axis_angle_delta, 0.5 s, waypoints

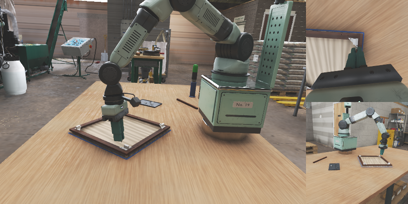R 454 211 61, -13 5 -99, 37 93 0, 6. Camera 373 879 396, -4 -96 -29, -100 3 5

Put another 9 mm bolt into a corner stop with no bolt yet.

position: 0.0 0.0 -2.1; gripper: 0.0
